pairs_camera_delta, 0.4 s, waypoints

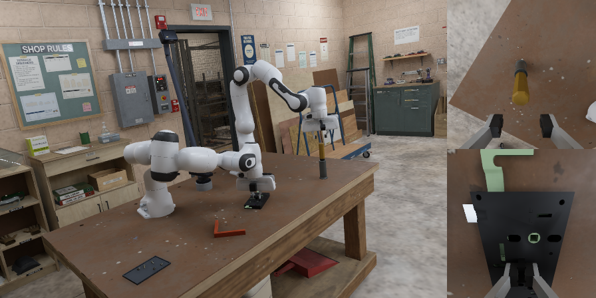R 172 243 1659, 13 97 21, 92 -3 -40, 7. L 555 -74 1845, 13 97 21, -99 10 13, 46. Camera 643, -13 -97 -21

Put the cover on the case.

R: position x=+0 y=+0 z=+0 grip=+15 | L: position x=+0 y=+0 z=+0
